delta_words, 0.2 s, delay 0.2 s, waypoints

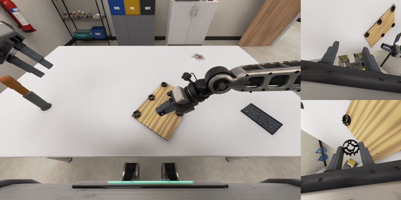R 49 340 213, -66 75 0, 72 63 27, 37. L -379 212 304, 52 85 -1, 85 -52 4, 56. Base. Head 0 52. Camera 456, 0 79 62, 100 0 0

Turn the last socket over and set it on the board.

R right 4 down 8 near 10 tipaway 13 ccw 17 tipright 6 close 10 L left 51 up 3 tipaway 3 cw 7 tipleft 9 open 8 B500500500 E500499
